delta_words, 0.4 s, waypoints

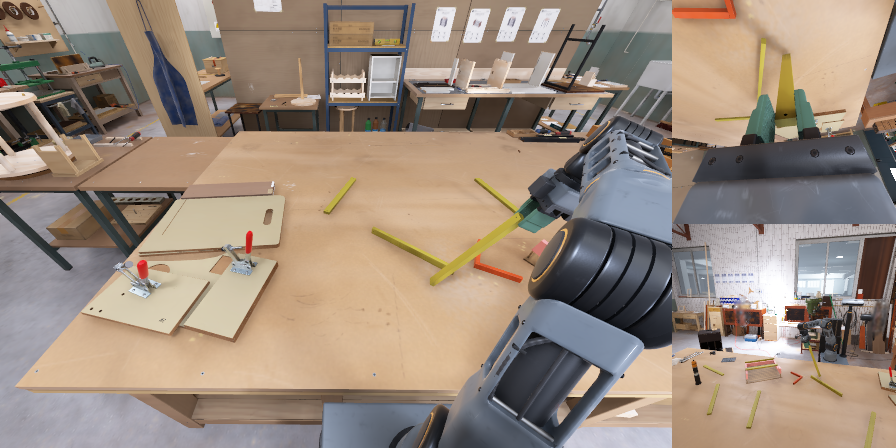R 428 343 420, -29 95 7, -27 -1 -96, 27. Base. Camera 1383, 0 65 76, 100 0 0

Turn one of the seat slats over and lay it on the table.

R right 78 down 46 near 22 tipnear 2 tipright 6 close 3 B500500500
